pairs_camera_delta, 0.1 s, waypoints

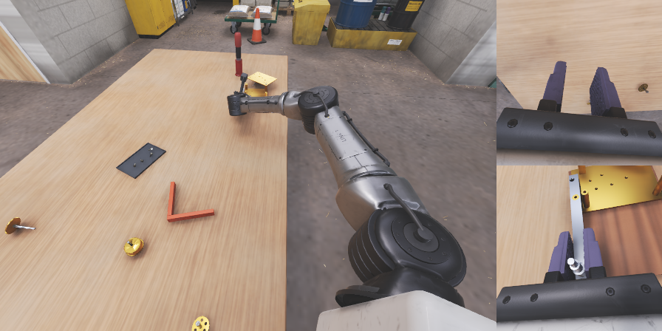R -33 -303 901, 5 -41 91, 100 5 -4, 14. L -368 350 140, 0 65 76, 40 -70 59, 32. Base. Head -65 50. Camera 537, 0 -64 -76

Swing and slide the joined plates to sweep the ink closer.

R: position x=-3 y=+2 z=-2 rotation rx=-0.2 ry=-0.1 rz=+0.2 grip=-14 | L: position x=+0 y=+1 z=-2 rotation rx=+0.0 ry=-0.2 rz=-0.3 | base forward=+0 left=+0 turn_left=+0.0 | head pan=+0.6 tilt=+0.1
